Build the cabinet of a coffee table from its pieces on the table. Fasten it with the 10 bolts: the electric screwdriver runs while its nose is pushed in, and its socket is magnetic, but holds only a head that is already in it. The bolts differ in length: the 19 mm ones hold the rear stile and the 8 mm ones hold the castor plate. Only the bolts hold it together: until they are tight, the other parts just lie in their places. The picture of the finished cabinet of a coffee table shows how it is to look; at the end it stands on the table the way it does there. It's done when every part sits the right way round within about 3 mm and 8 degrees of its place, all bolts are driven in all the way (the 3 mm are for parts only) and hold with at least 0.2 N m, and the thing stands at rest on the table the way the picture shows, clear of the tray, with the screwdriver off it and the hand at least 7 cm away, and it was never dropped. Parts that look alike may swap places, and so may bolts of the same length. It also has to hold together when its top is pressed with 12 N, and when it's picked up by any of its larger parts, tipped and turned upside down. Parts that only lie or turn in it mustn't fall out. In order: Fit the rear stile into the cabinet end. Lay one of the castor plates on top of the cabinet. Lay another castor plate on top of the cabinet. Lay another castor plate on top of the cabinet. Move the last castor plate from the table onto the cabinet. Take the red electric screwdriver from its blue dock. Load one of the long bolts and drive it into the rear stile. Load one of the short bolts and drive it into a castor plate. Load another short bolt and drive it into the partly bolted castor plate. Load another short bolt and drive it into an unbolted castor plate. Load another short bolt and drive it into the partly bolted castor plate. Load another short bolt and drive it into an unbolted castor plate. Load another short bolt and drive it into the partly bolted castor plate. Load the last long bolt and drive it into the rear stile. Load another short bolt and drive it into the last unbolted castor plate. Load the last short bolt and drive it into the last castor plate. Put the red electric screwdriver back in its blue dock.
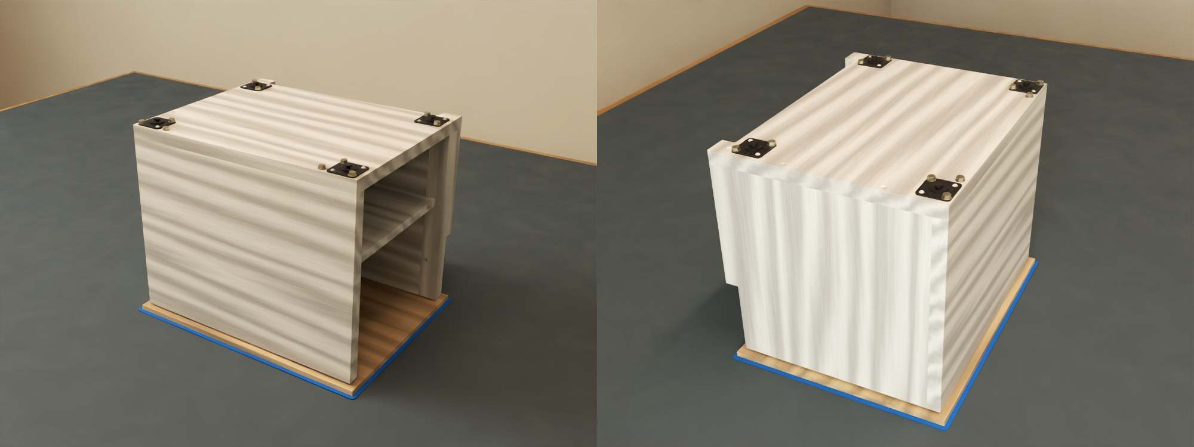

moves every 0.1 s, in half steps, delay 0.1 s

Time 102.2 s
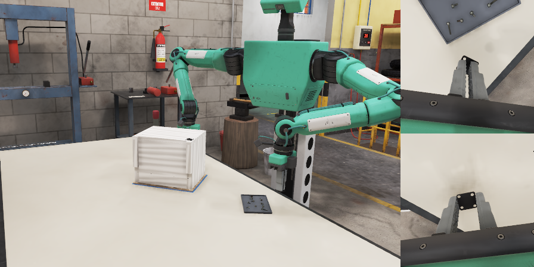C514 R489636709501600500403501525026e474522779 L571622546500600499567500574005e663545535

L439462581501522502500
L441462581501522502500
L442462578500522500500
L439460575500522500500
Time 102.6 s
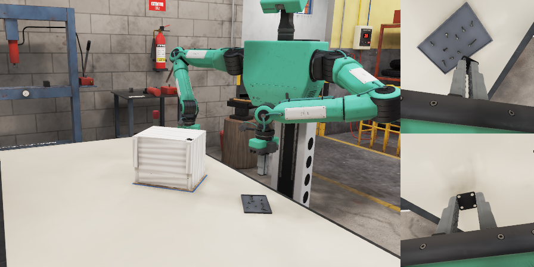C514 R489636709501600500403501525026e474522779 L557614563500600500578500562005e647545533

L439462573500522500500e409490505
L441462573502522499500
L441464574502522501500
L441464573501522502500
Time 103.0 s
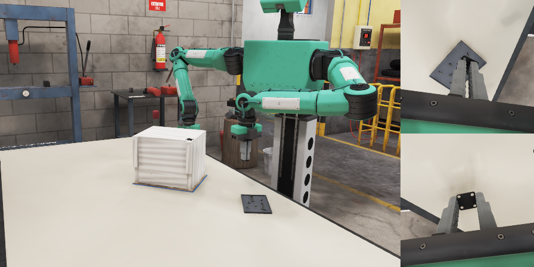C514 R488636709501600500403501525026e474521779 L544606579500600500587500548005e627543534

L439464575501522502500
L437462576500522500500
L438462578501522502500e404480534
L440462577501522502500
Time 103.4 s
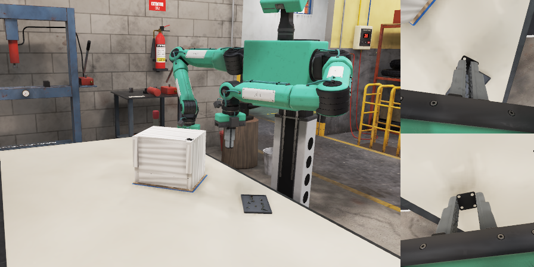C514 R489636709501600500403501525026e474522779 L528597597500600500595500531005e603541540

L440460579501522502500
L442458578500522500500
L444462578500522500500
L448468575501522502500
